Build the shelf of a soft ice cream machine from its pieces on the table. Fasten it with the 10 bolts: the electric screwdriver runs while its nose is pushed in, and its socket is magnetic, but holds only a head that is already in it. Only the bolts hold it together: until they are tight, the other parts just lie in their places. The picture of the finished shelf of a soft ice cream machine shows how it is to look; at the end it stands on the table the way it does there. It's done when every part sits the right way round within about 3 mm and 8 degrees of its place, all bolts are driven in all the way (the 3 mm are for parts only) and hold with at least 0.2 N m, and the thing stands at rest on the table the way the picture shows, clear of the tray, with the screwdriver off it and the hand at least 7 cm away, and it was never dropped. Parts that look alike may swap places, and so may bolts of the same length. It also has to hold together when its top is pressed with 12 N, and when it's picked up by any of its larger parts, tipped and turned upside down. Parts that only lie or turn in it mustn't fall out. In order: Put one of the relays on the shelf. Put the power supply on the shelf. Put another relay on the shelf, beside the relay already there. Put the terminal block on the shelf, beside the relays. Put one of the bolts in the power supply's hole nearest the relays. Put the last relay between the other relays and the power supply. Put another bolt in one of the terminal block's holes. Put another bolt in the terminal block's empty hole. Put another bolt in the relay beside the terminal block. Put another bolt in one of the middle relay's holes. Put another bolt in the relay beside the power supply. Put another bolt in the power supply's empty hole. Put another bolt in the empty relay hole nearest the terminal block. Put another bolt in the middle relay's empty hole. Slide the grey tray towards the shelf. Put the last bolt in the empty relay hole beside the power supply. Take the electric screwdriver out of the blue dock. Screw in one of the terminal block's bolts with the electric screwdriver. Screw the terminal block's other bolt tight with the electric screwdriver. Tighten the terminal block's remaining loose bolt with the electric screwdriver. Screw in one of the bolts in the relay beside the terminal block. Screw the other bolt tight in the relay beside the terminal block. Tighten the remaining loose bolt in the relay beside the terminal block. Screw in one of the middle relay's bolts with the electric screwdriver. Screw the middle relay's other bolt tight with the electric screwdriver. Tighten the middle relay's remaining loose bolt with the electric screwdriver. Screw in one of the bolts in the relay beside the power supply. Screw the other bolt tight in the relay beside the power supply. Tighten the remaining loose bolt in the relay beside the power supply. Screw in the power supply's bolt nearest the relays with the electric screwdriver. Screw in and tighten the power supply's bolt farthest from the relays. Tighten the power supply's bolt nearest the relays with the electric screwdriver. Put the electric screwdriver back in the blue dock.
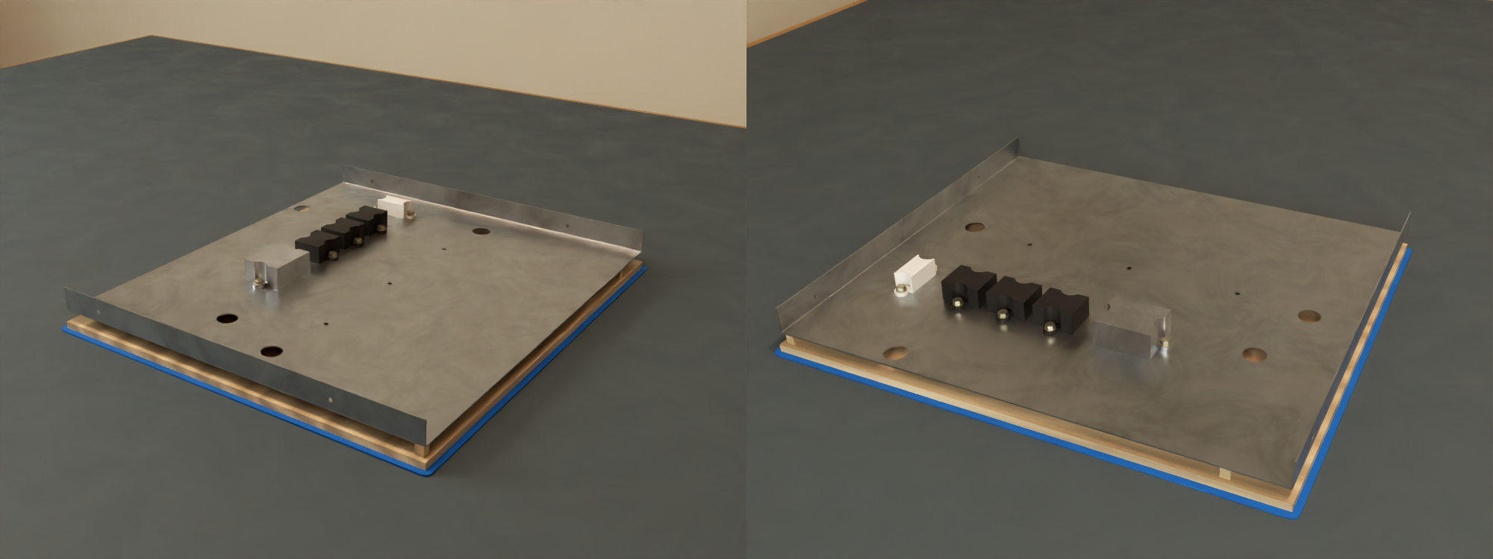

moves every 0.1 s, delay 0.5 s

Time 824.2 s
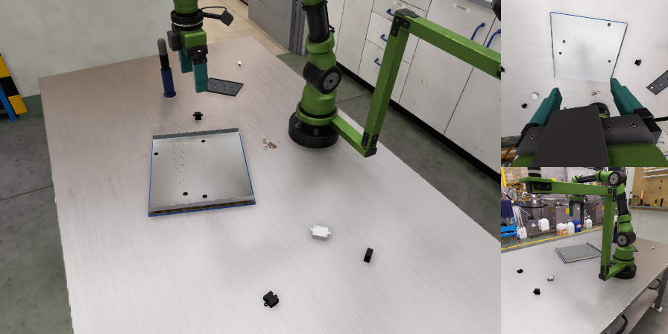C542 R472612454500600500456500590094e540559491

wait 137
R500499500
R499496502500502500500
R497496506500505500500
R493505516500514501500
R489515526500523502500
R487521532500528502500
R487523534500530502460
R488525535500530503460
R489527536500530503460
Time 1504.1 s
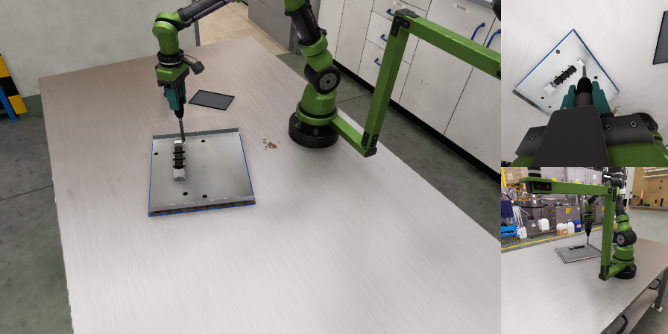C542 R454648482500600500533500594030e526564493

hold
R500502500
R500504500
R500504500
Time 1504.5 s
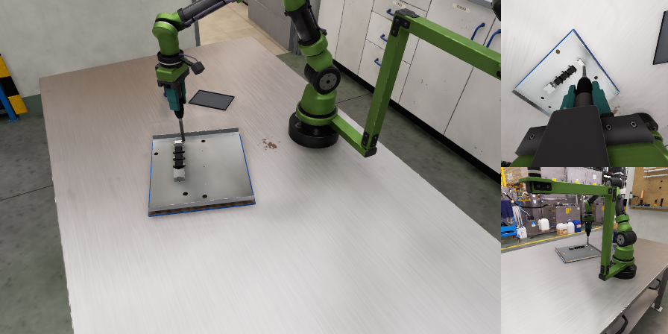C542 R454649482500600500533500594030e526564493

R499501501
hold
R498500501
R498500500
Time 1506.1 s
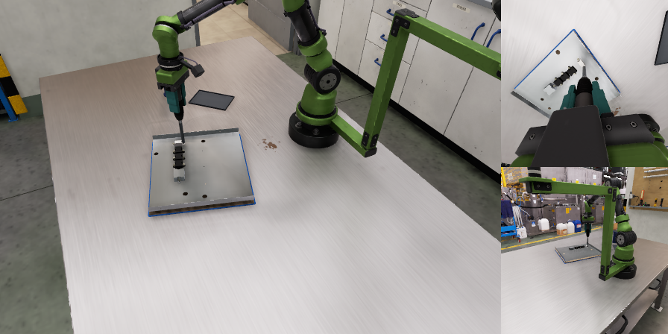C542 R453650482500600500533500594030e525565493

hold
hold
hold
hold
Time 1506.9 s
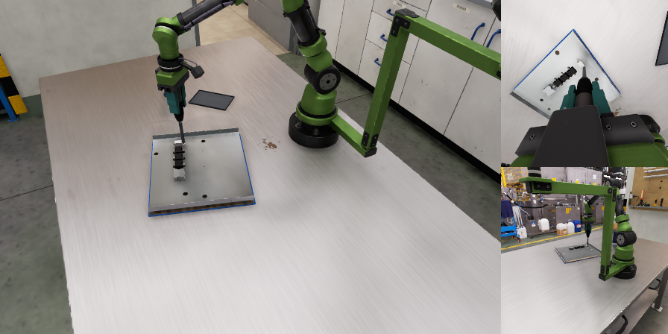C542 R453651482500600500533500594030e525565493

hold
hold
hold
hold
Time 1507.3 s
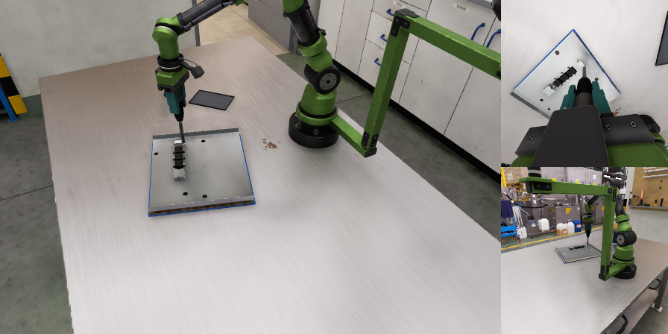C542 R453651482500600500533500594030e525565493

hold
hold
hold
R500505500
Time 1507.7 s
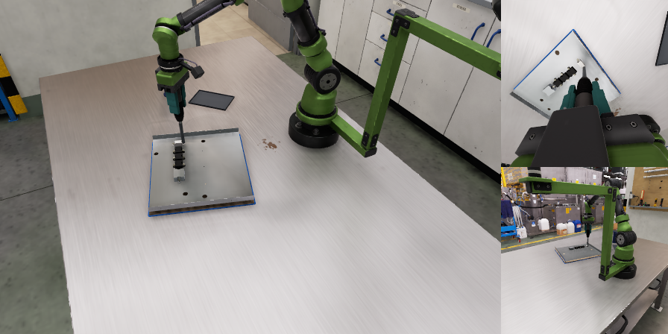C542 R453651482500600500533500594030e525565493

hold
hold
hold
hold
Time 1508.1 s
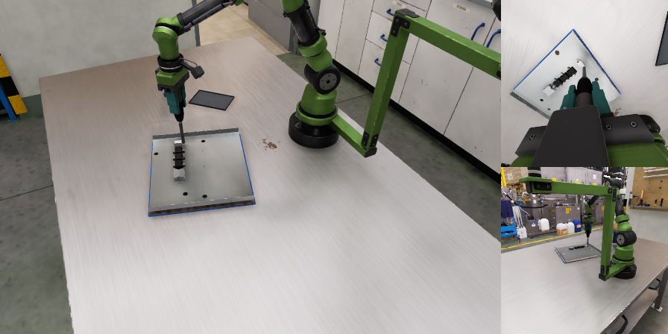C542 R453651482500600500533500594030e525565493

hold
hold
hold
R500505500
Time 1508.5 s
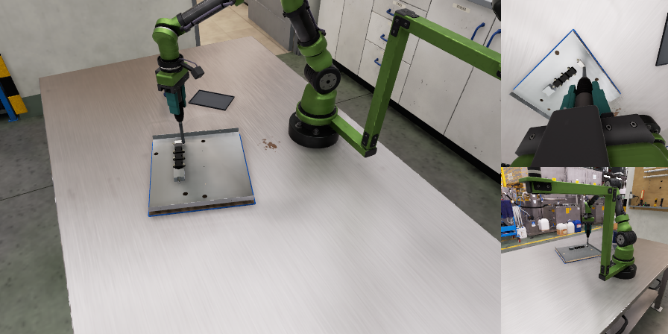C542 R453652482501600500533500594030e524565493

hold
hold
hold
hold
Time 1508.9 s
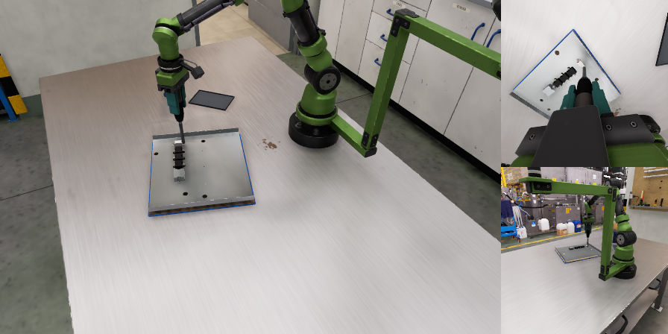C542 R453652482501600500533500594030e524565493

hold
hold
hold
hold
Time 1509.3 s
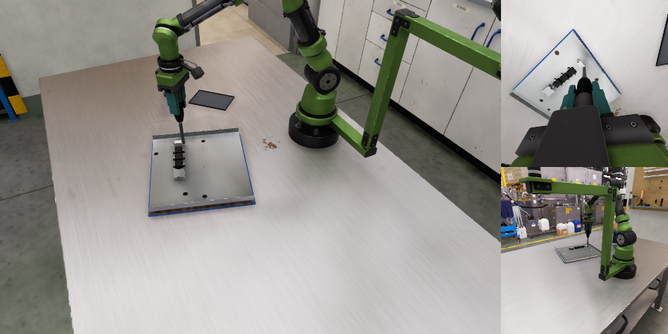C542 R453652482501600500533500594030e524565493

R500505500
hold
hold
hold
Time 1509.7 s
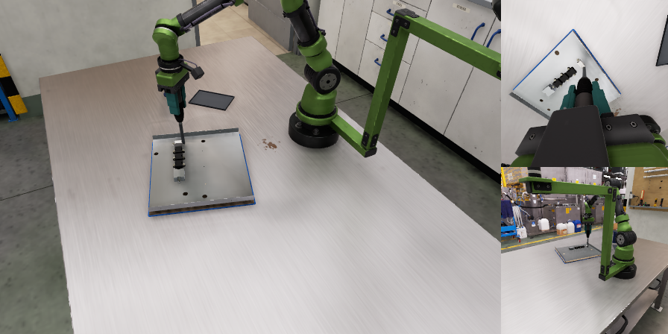C542 R453652482501600500533500594030e524565493

hold
hold
hold
hold
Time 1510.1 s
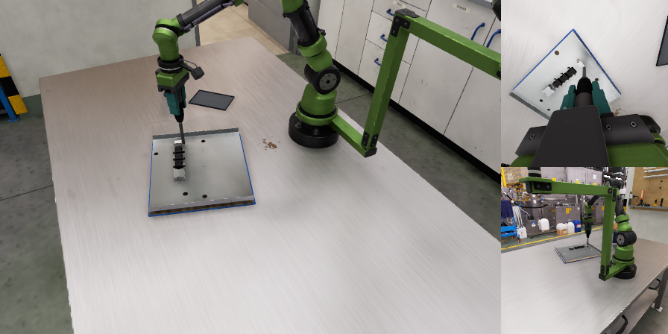C542 R453652482501600500533500594030e524565493

hold
R500500500
R500495500
R499490500
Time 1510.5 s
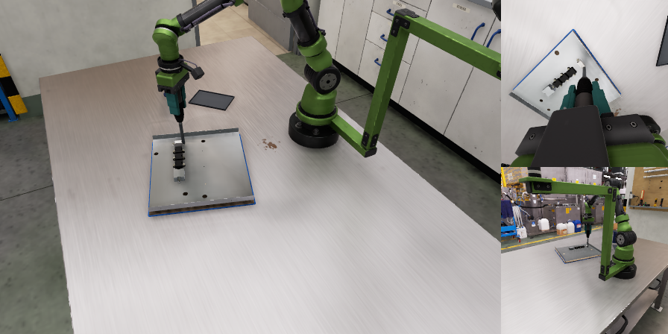C542 R453652482501600500533500594030e524565493

R496485499
R486487498
R477495497
R481502497
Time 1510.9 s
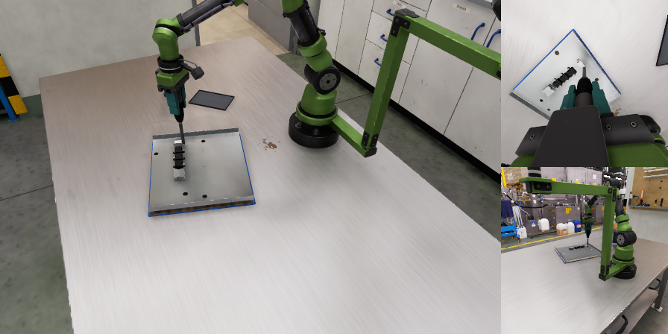C542 R453652482501600500533500594030e524565493

R490504498
R497503499
hold
hold
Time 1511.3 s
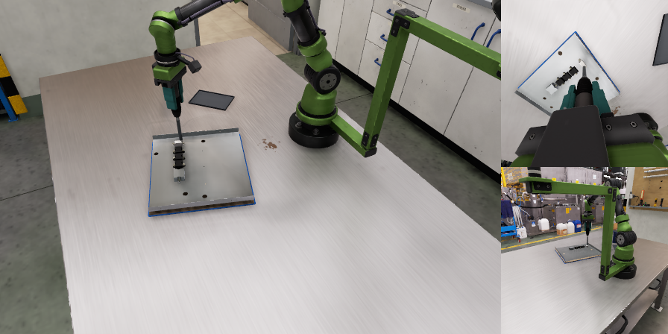C542 R451647482500600500533500594030e524565493

hold
hold
hold
hold
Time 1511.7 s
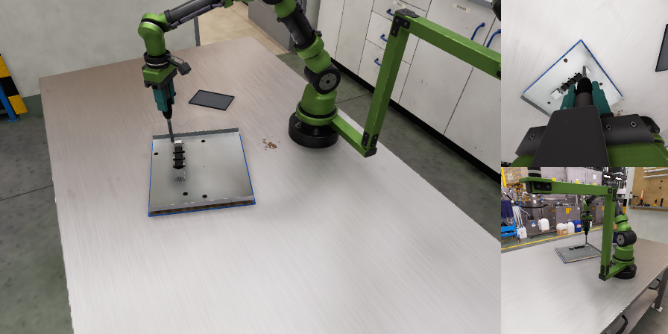C542 R445648481500600500533500594030e519568492

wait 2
R500501500
R500503500
R501504500
R501504500
R501506500
R500508500
R500507500
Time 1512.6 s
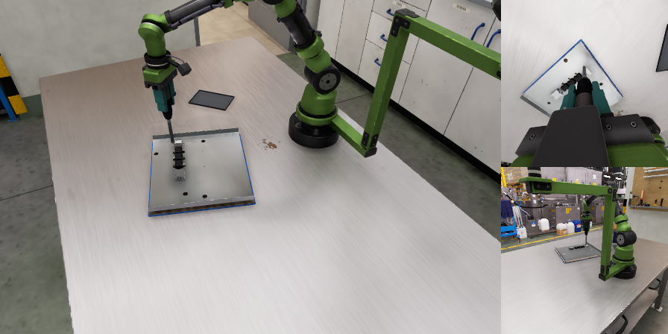C542 R445649481500600500533500594030e519568492

hold
hold
hold
R500505500
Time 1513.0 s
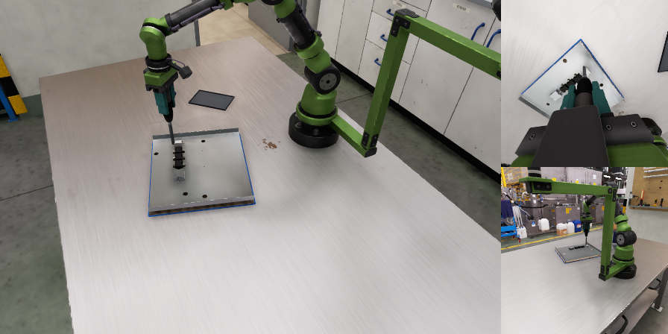C542 R446651481500600500533500594030e518569492

hold
hold
hold
hold
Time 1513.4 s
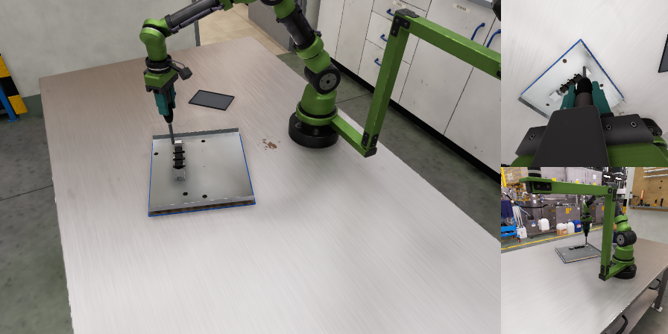C542 R446652481500600500533500594030e518569492

hold
R500505500
hold
hold
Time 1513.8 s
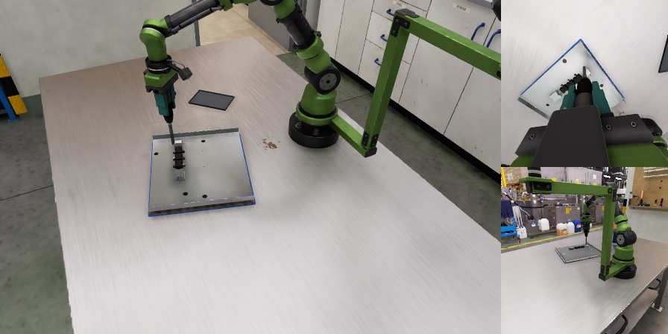C542 R446652481501600500533500594030e518569492

hold
R500505500
hold
hold
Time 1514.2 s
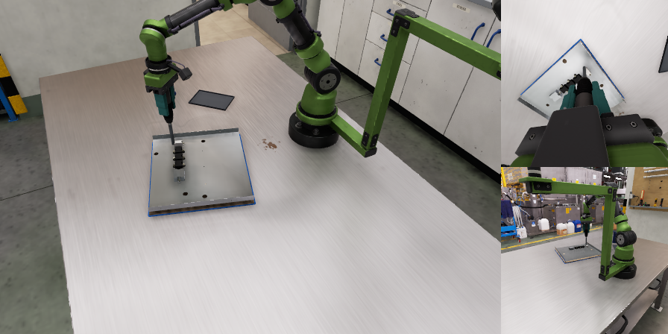C542 R446652481501600500533500594030e518569492

hold
hold
hold
hold
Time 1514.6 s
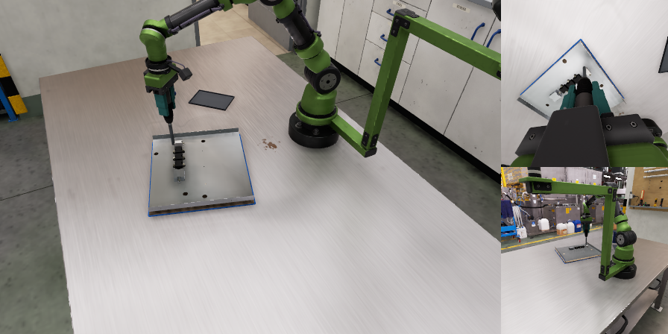C542 R446652481501600500532500595030e518569492

hold
hold
hold
hold
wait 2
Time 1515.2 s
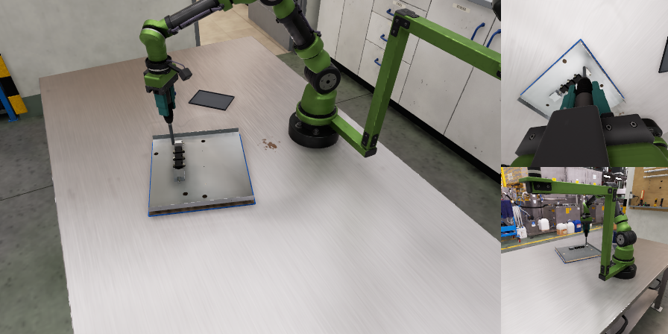C542 R446652481501600500533500594030e518569492

hold
hold
hold
hold
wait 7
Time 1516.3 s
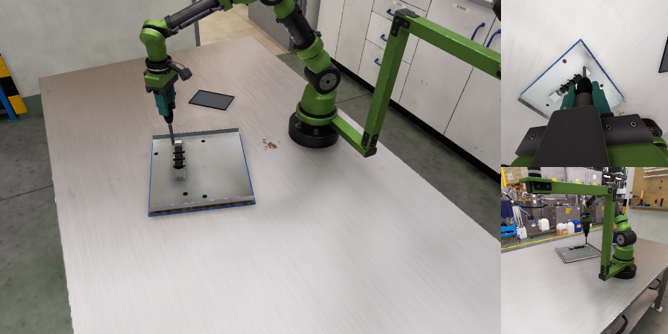C542 R446652481501600500533500594030e518569492

hold
hold
hold
hold
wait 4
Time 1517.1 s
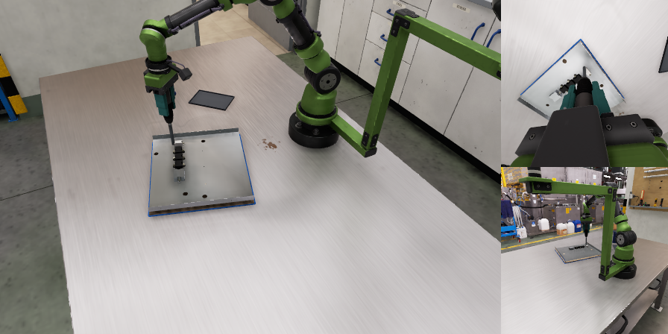C542 R446652481501600500533500594030e518569492

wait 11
R500500500
R500494499
R501488497
R501483493
